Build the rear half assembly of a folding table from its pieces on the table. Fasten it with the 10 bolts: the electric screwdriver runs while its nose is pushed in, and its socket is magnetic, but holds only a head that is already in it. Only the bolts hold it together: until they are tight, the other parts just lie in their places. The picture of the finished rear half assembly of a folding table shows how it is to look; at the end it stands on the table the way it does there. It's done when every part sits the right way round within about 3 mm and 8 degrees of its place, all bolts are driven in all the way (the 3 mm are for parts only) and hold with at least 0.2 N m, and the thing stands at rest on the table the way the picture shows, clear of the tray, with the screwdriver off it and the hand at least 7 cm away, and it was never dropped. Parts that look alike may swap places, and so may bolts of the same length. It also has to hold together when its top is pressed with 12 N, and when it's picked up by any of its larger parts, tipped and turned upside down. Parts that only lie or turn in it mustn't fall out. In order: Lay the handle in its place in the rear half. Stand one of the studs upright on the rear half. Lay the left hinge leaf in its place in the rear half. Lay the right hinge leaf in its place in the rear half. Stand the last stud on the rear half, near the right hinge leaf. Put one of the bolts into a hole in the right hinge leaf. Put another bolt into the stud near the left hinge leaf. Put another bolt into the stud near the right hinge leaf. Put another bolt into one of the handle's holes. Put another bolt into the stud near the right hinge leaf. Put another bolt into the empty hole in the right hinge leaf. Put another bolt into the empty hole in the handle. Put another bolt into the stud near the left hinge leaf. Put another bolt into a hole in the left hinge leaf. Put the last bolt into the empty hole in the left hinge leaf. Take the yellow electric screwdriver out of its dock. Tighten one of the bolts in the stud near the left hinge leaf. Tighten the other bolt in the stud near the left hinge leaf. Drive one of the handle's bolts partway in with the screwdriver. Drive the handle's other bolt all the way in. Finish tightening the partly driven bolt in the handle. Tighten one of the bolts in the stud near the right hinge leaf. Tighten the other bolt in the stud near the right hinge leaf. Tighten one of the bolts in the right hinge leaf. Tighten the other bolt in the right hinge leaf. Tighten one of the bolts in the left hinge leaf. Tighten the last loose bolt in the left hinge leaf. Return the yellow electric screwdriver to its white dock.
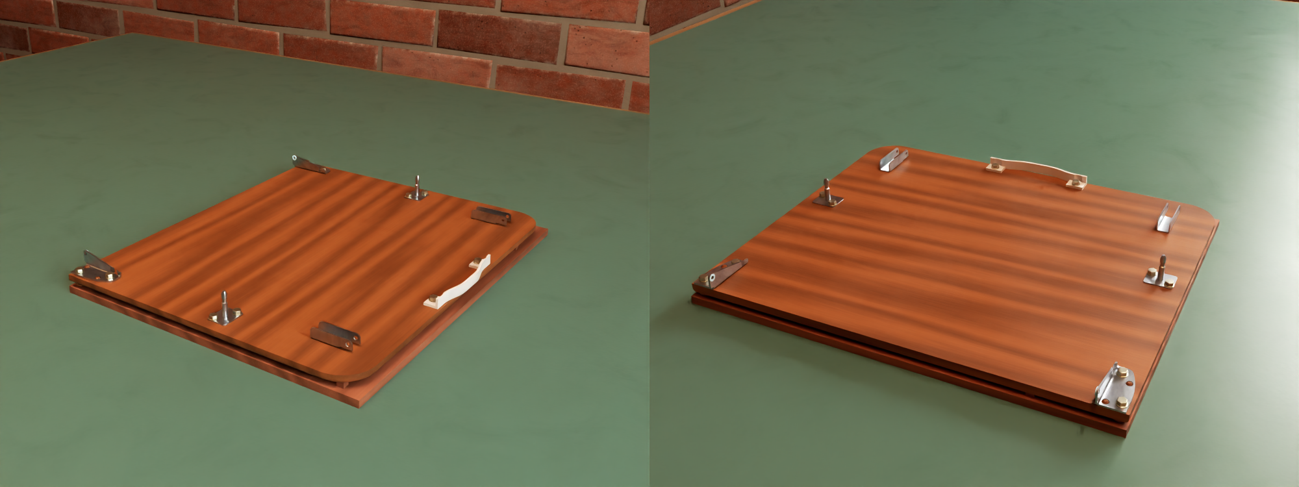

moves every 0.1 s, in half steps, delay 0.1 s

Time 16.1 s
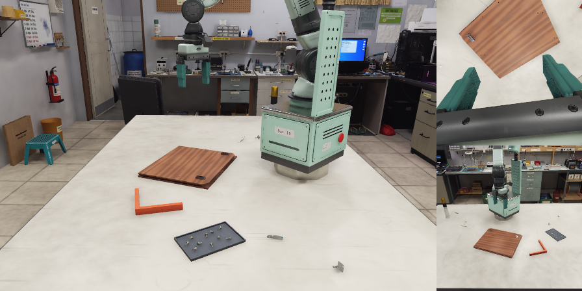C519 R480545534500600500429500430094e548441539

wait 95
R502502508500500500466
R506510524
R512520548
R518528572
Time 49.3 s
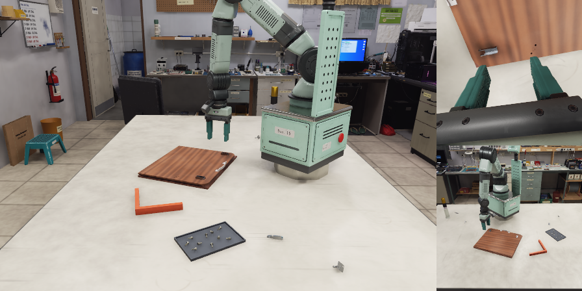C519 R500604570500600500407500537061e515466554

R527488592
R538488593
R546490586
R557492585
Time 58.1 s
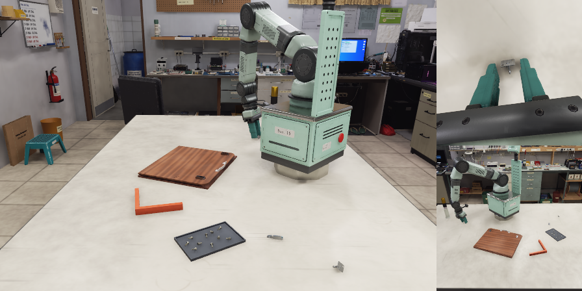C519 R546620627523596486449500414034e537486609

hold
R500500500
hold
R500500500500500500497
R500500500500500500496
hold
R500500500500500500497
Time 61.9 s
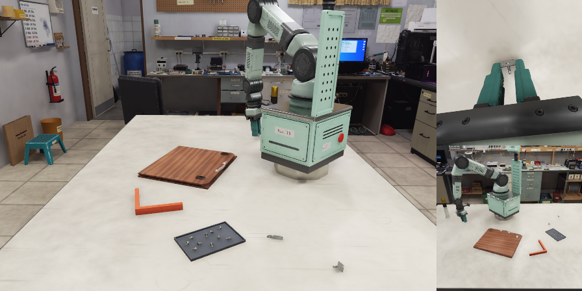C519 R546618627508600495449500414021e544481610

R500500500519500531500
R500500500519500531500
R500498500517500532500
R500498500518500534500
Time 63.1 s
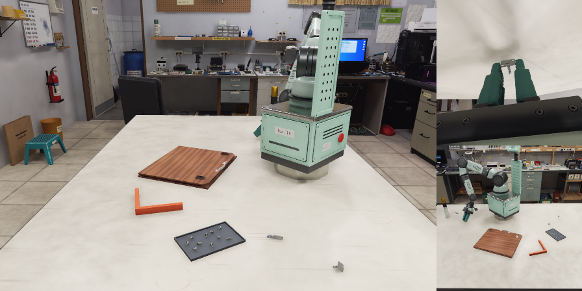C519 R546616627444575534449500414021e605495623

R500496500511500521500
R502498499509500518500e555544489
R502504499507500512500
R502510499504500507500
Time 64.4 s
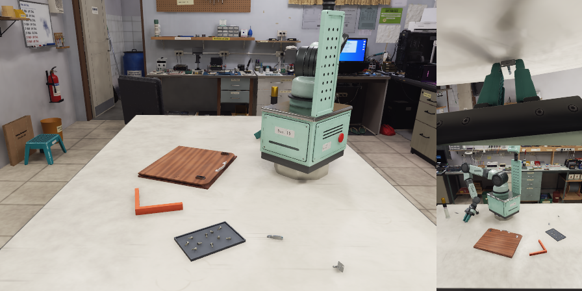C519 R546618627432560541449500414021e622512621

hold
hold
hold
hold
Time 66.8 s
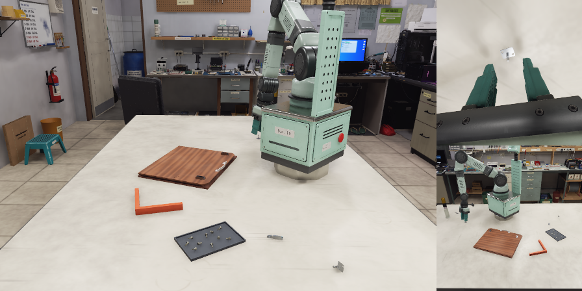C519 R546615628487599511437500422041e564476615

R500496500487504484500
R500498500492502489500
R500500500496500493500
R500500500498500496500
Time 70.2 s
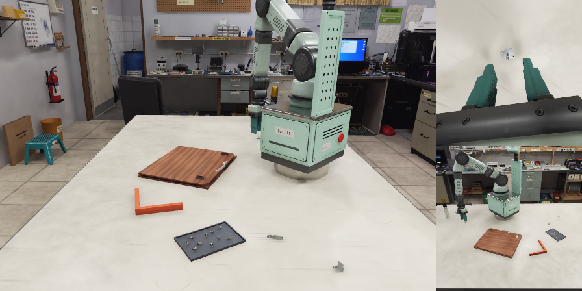C519 R546614628500600500435500424041e552476610

R503510501500516500500
R503512501500520500500
R503512501500518500500
R503514501500514500500
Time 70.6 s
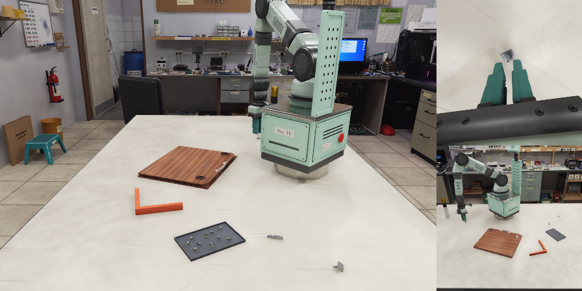C519 R546616628500600500427500432015e552477611

R500516500
R500518500500502500500
R500514500
hold
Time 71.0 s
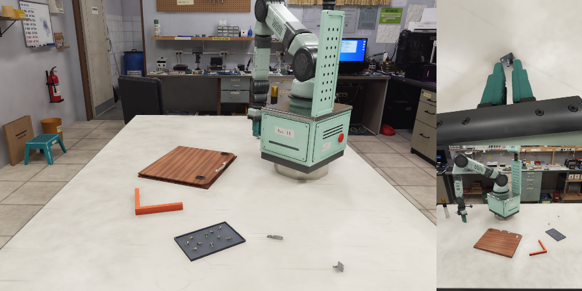C519 R547619628500600500423500437015e551480613

hold
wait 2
R500500500500500500486
hold
hold
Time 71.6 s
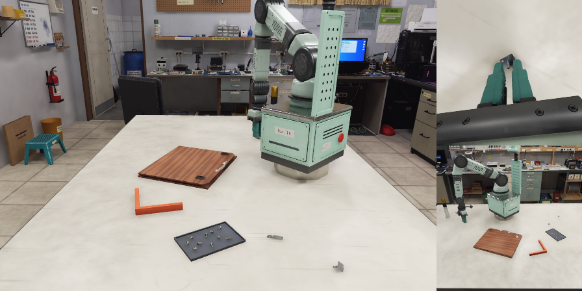C519 R547620628500600500423500437010e551481613

hold
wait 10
R500484500
R497464499
R483450493
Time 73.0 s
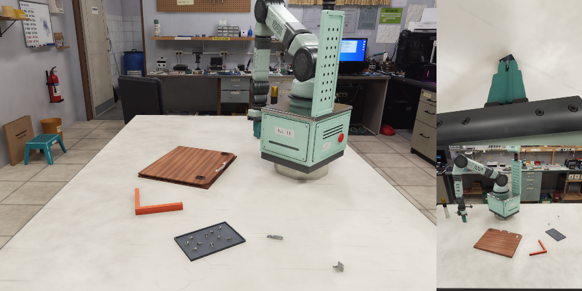C519 R547619628500600500423500437003e551480613

R465446480499498498500
R439458467499494498500
R419478455500492500500
R411492443500490500500
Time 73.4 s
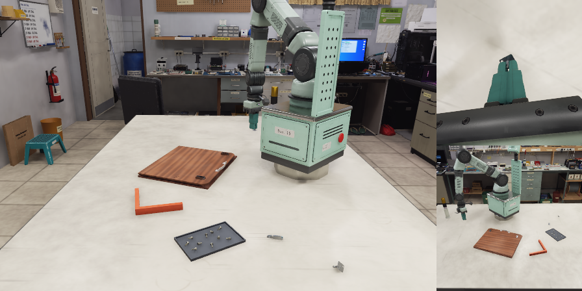C519 R539608624500600500424500435003e546471604

R411496439500492500500
R417500438498492501500
R418502435498492501500
R422504431500490500500
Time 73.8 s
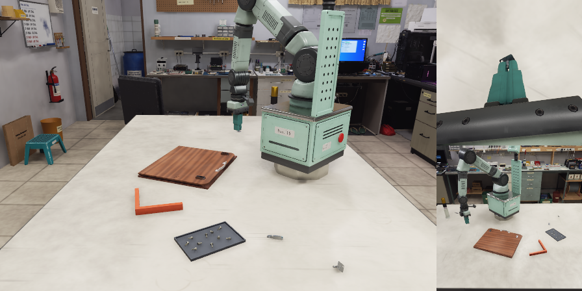C519 R520607612500600500428500431003e532470592

R425504427501490502500
R425506424501492502500
R429510422500492500500
R435512421498492501500
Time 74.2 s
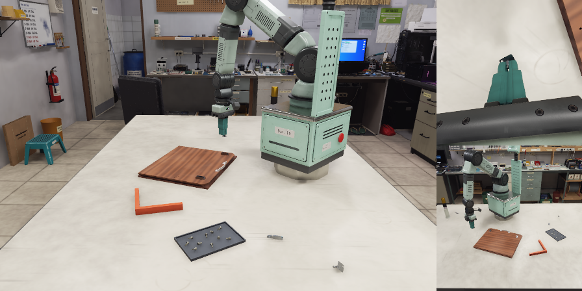C519 R503608596500600501433500426003e520471578

R445512427498492501500
R453510437500494500500
R465510448500496500500
R475508461500496500500
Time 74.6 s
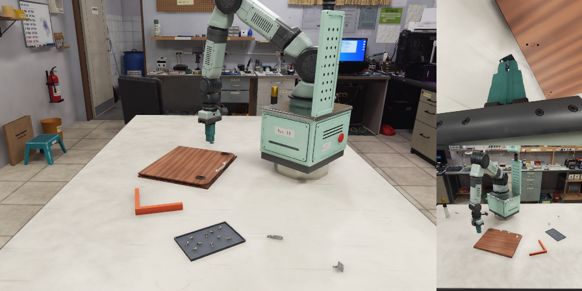C519 R491611581500600500437500422003e511474565

R485504476
R491502487
hold
R500500500
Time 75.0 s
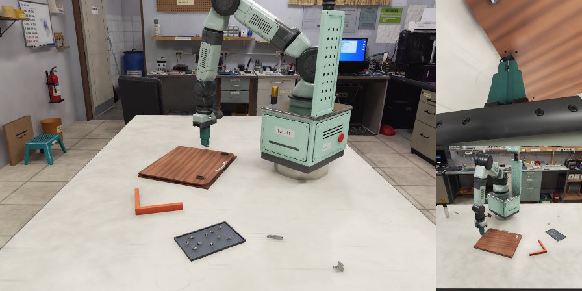C519 R487612574500600500438500421003e508476560

hold
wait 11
R502506495
R505512488500502500500
R505516488500504500500
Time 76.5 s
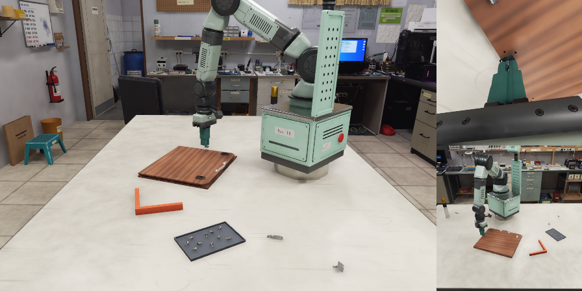C519 R487612574500600500438500421003e508476560

R503516494
hold
R500504500
hold
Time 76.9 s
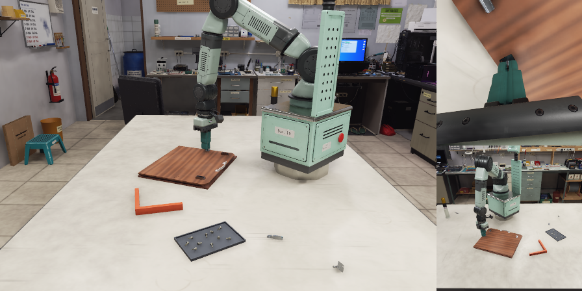C519 R488615572500600500437500422003e507478560

hold
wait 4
R500502500
hold
R500502500
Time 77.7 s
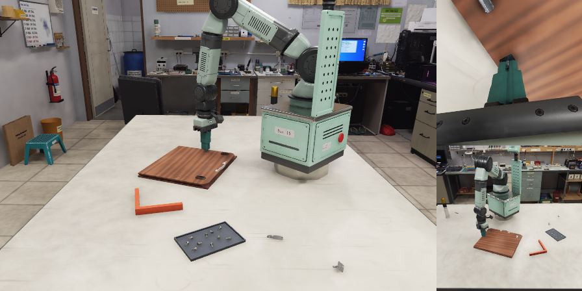C519 R488616572500600500437500422003e507478561

R500502500
hold
R498502501
hold
R499502498
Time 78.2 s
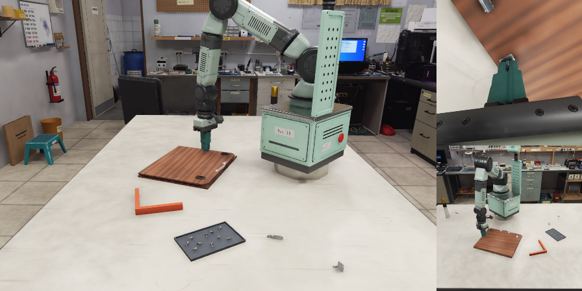C519 R488616572500600500437500422003e506479561

R501502497
hold
R504502498
R504502500
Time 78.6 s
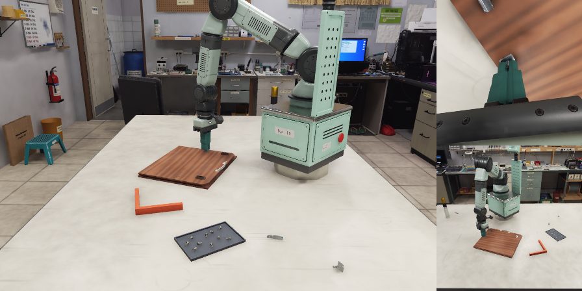C519 R487616572500600500437500422003e506479560

R503502501
R501502502
R501502502500500500500
R498502501
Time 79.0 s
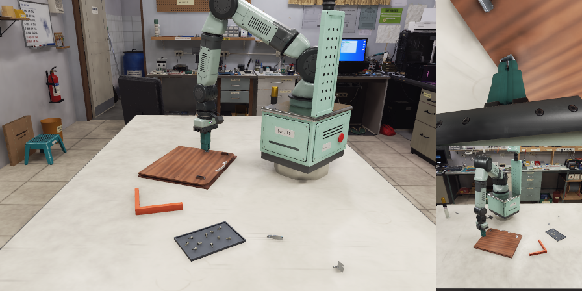C519 R488616573500600500437500422003e506479561

R499502498
hold
R502500499
hold
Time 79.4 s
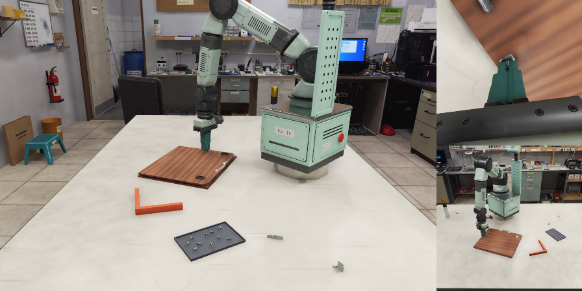C519 R487616573500600500437500422003e506479561

R502502499
hold
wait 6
R502502499500500500514
R502502499500500500509
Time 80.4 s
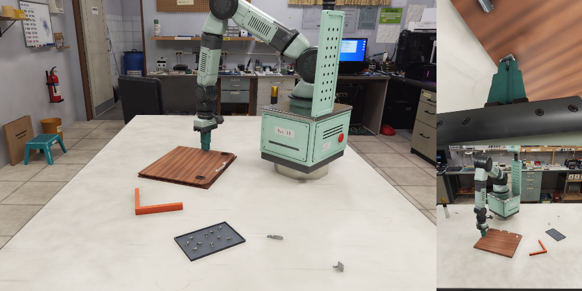C519 R488616573499600500437500422003e507479561

R500502500
hold
R500498500500500500528
R498488501
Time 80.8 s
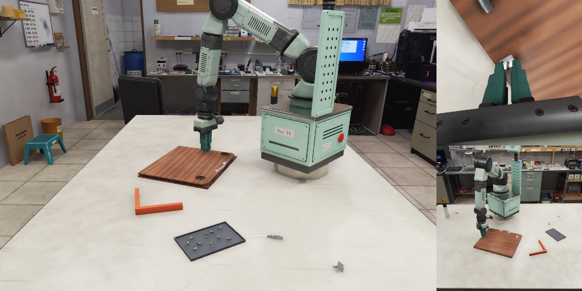C519 R488617572499600500437500422012e506479561

R496476502
R493470504
R492472506
R492480506
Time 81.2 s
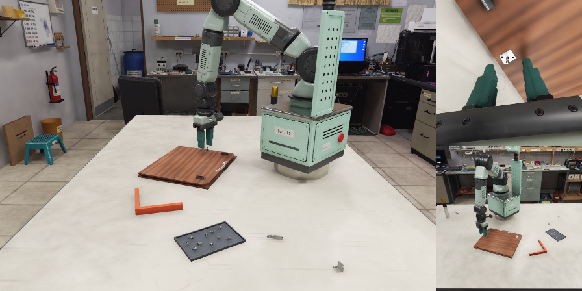C519 R487612573499600500437500422040e508476560

R494486506
hold
R498498501
hold
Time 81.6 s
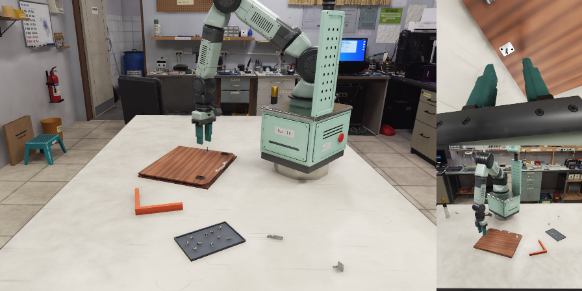C519 R486609574499600500437500422040e509474559

hold
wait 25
R502498504500500500520
R513488516
R524476532
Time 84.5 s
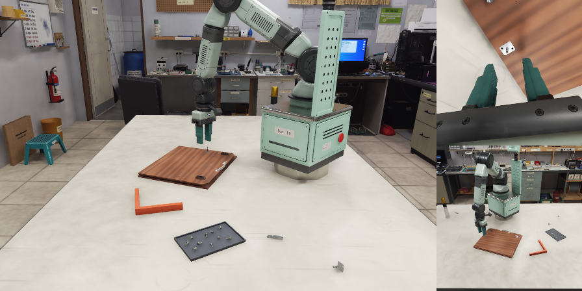C519 R486609574499600500437500422040e510474559

R538466550
R548458565
R558454571
R561456572
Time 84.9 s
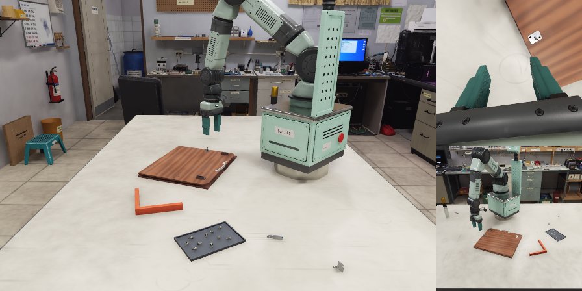C519 R495601586499600500437500422060e517467566

R563460571
R567462571
R569466570
R573468572
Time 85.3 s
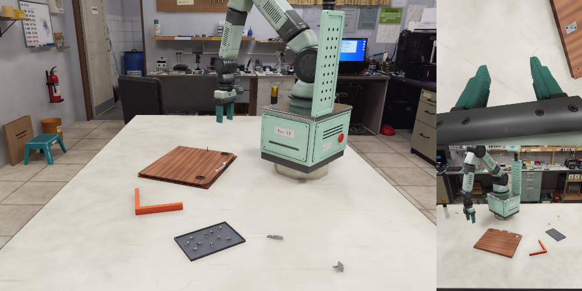C519 R509592601499600500437499422060e530460575

R573474570
R576478570
R575484569
R580488569501500497500
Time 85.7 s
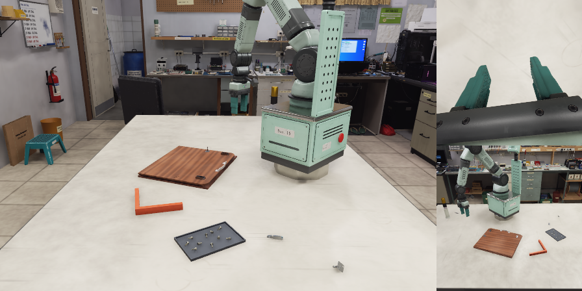C519 R525587616499600500437499422060e543456583

R583492567
R583496567
R582502565
R582506560
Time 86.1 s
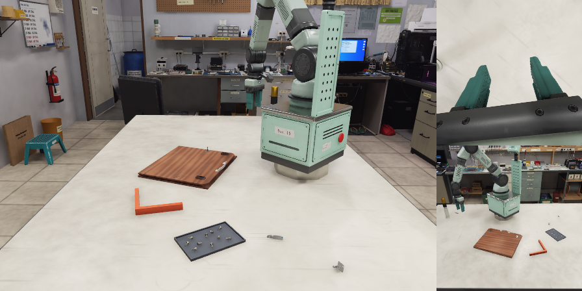C519 R541585629500600500437500422060e554455591

R587508560
R587512558
R586518554
R588522555
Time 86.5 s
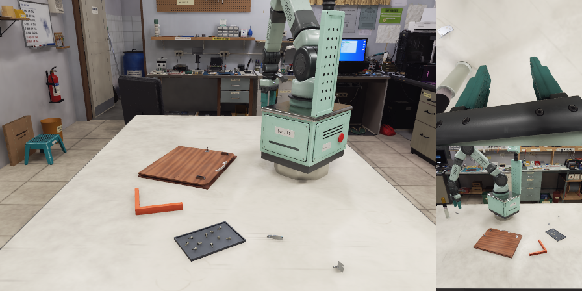C519 R562587643500600500437500422060e565459599

R586524551
R587528549
R580528543
R573526538
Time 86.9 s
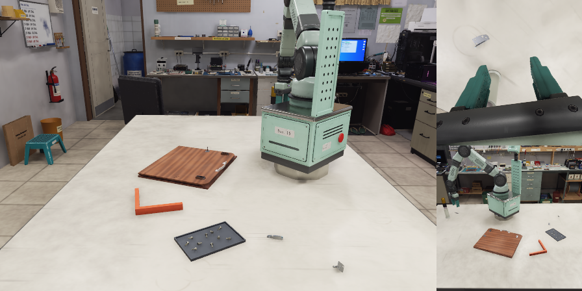C519 R581593654500600500437500422060e577465608

R561524533
R550522525
R534516516
R519508510
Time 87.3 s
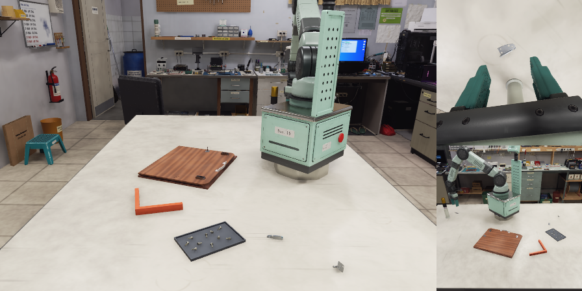C519 R594598660500600500437500422060e586472614

R509504504
hold
R500500500
hold
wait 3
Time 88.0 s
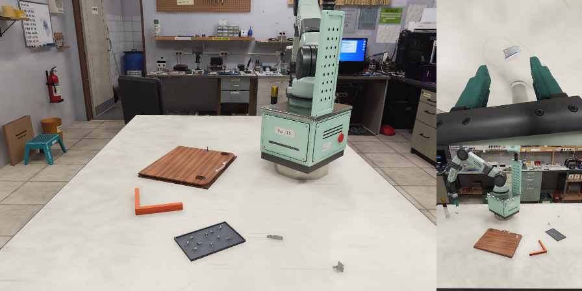C519 R595599661500600500437500422060e588474615

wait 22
R500500500500498500480
R498502501500492500500
R498506501500482500500
R498510501500472500500
R498510501500466500500
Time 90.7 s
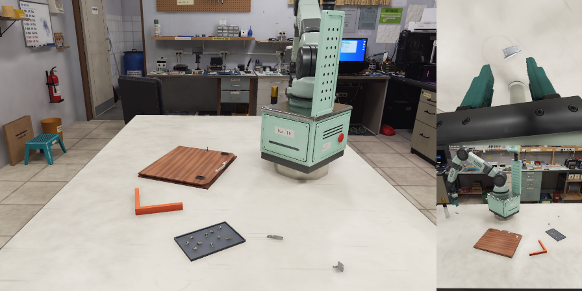C519 R595599661500600500443500418043e588474615

R497510499500464500500
R498512501500464500500
R496512502500464500500
R498510501500462500500
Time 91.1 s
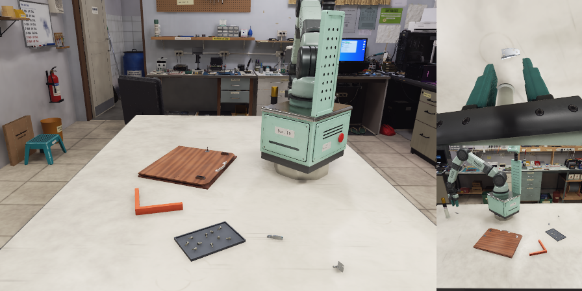C519 R594602661500600500466500406040e591476616

R497510499500462500500
R498512501500464500500
R498512501500464500500
R497512499500464500500
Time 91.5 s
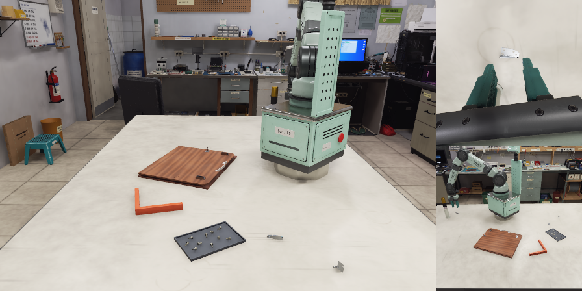C519 R594604662500600500494500400040e594478617

R496512500500464500500
R498512501500462500500
R498512501500462500500
R497510499500464500500
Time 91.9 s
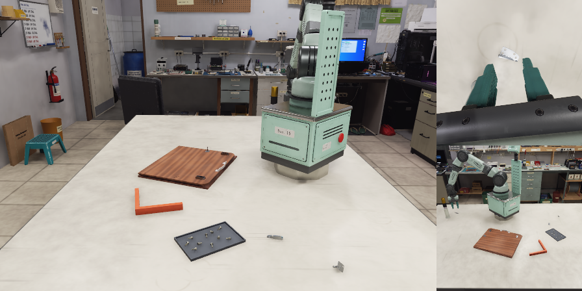C519 R594607662500600500521500402040e596480618

R497510499500464500500
R497510499500462500500
R498512501500462500500
R496512502500464500500
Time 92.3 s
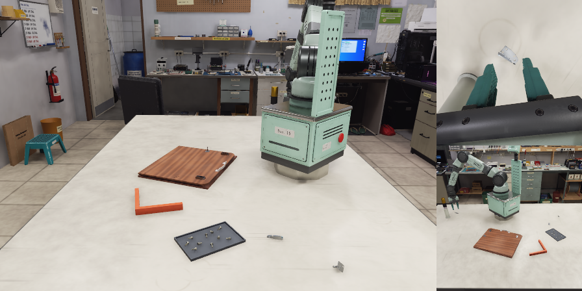C519 R593609662500600500548500412040e599482618

R498512501500464500500
R498510501500464500500
R497510499500464500500
R496512500500464500500
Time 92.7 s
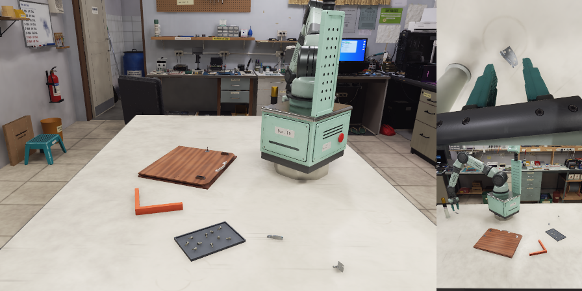C519 R593612662501600500570499429040e601484619

R496510502500466500500
R498508501500470500500
R498506501501476502500
R498506501501480502500
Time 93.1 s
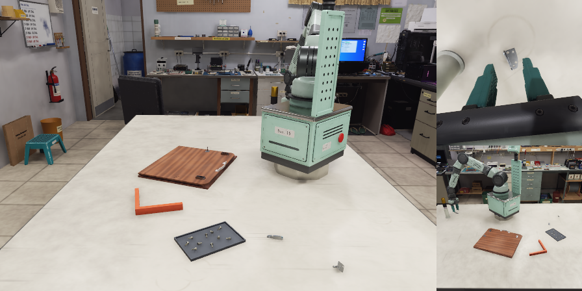C519 R592614662501600500586499449040e604487620

R500504500500486500500
R500504500500492500500
hold
R500500500
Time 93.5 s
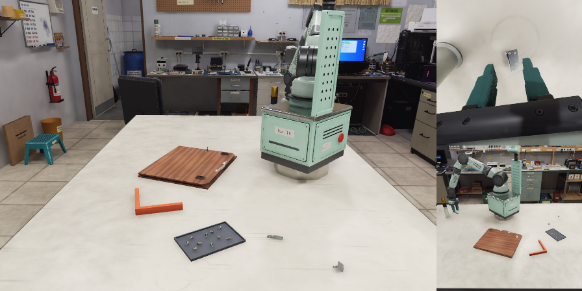C519 R592615662500600500591500459040e605488620

hold
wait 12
R500504500500500500474
R500516500500498500500
R500526500500496500500
